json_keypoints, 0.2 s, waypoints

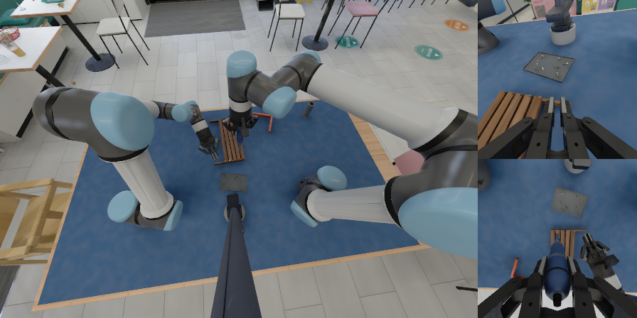R 281 -63 306, 0 0 -100, -5 100 0, 30. L 310 72 66, -75 -32 -58, -27 95 -18, 8. Camera -99 -8 843, 43 -6 -90, -13 -99 0
{"right": {"points": [281.0, -63.0, 426.3, 281.9, -87.7, 306.3, 279.5, -37.7, 306.4]}, "left": {"points": [400.2, 110.8, 134.9, 306.3, 85.5, 63.2, 313.9, 58.8, 68.2]}}

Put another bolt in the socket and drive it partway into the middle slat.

{"right": {"points": [281.2, -62.6, 426.9, 281.3, -72.6, 306.9, 280.3, -52.6, 306.9]}, "left": {"points": [386.5, 121.3, 153.2, 298.3, 99.6, 73.3, 303.2, 70.9, 81.4]}}
